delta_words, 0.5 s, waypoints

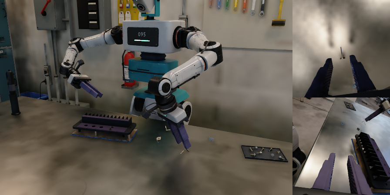R -254 377 1273, 76 45 -47, -41 -23 -88, 28. L 140 446 868, 37 91 20, -49 0 87, 39. Base. Camera 495, 0 29 96, 100 0 0

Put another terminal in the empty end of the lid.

L left 4 down 16 cw 1 close 30 B500500500
